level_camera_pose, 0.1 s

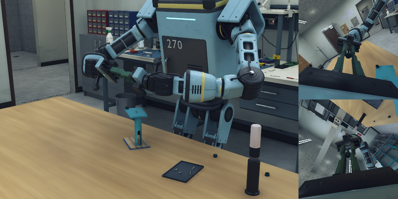R -108 330 1585, 70 0 -72, 50 71 50, 14. L -95 337 1564, -70 -1 72, 50 71 50, 24. Base. Camera 650, 0 27 96, 100 1 0
R473583646570500428550571550014 L476584641430499572550571550024 B500500500

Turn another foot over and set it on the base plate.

R473583647570500428550571549000 L477584640
